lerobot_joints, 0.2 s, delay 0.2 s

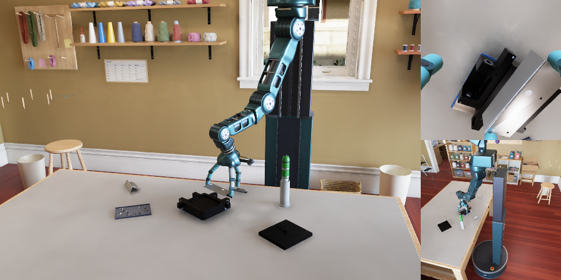R joints 33 25 55 -1 -111 -1, 406 -216 861, 12 -9 -99, 84 -52 15, 135, tips 0 -70 155, 68 39 153, -68 39 153. Torso joints 843. Base. Camera 1878 131 1548, -92 -25 -30, -26 97 -3
{"j1.pos": 32.9, "j2.pos": 24.6, "j3.pos": 55.1, "j4.pos": -1.2, "j5.pos": -110.8, "j6.pos": -0.7, "grip.pos": 91, "thumb_x.pos": 0.0, "thumb_y.pos": -69.9, "thumb_z.pos": 155.3, "index_x.pos": 68.3, "index_y.pos": 39.4, "index_z.pos": 153.2, "middle_x.pos": -67.7, "middle_y.pos": 39.1, "middle_z.pos": 153.3, "t1.pos": 843.0, "forward.pos": 0.0, "left.pos": 0.0, "turn_left.pos": 0.0}

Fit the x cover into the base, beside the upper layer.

{"j1.pos": 35.5, "j2.pos": 15.3, "j3.pos": 66.9, "j4.pos": -2.6, "j5.pos": -111.1, "j6.pos": -3.6, "grip.pos": 81, "thumb_x.pos": 0.0, "thumb_y.pos": -69.8, "thumb_z.pos": 154.9, "index_x.pos": 56.2, "index_y.pos": 32.3, "index_z.pos": 156.5, "middle_x.pos": -55.3, "middle_y.pos": 32.4, "middle_z.pos": 156.2, "t1.pos": 843.1, "forward.pos": 0.0, "left.pos": 0.0, "turn_left.pos": 0.0}
